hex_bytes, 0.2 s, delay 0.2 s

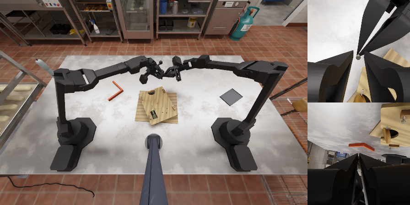R 74 525 522, -86 51 0, 13 22 -97, 2. L 55 509 516, 51 79 34, 57 -2 -82, 15. Head 0 60. Camera 1412, 0 87 50, 100 0 0

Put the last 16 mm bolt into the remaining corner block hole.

8017F87FF800800800FFF8057FB801800800800FFF800800
